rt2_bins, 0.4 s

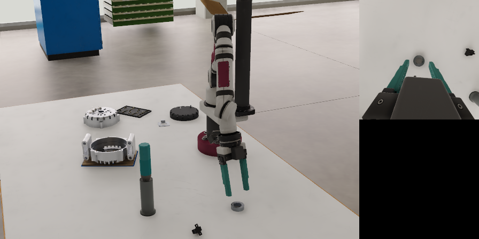R 138 420 824, -5 26 -97, 99 17 0, 54. Camera 748 1583 1561, -32 -87 -36, -93 36 -2

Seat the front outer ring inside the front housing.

0 127 128 125 120 128 130 83
